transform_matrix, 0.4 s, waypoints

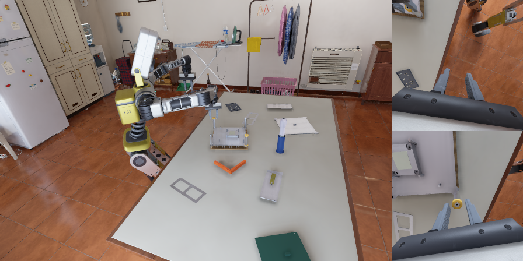R 481 12 114, 0 4 -100, -97 24 1, 36. L 368 231 273, -1 0 -100, -87 50 1, 37. Base. Camera 72 -1347 873, 17 84 -52, 96 -25 -9
right matrix: -0.239 -0.971 -0.001 0.481 -0.970 0.239 0.038 0.012 -0.037 0.010 -0.999 0.114; gripper: 0.036
left matrix: -0.498 -0.867 -0.006 0.368 -0.867 0.498 0.005 0.231 -0.002 0.007 -1.000 0.273; gripper: 0.037
base: 0.000 0.000 0.000

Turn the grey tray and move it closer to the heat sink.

right matrix: -0.239 -0.971 -0.001 0.482 -0.970 0.239 0.038 0.013 -0.036 0.010 -0.999 0.205; gripper: 0.037
